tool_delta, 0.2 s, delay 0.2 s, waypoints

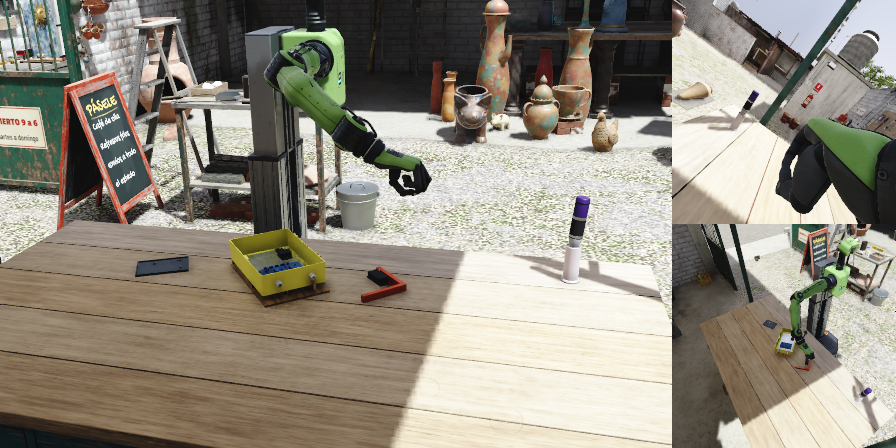R 177 555 1578, 29 95 -9, 92 -30 -23, 0, tips 17 41 106, 19 54 107, 7 45 66, -10 42 58. Base. Camera 1590, -1 37 93, 100 3 0

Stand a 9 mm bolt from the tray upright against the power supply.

R471498500492493516500t501503499i500498499m500500499r500501499 B500500500
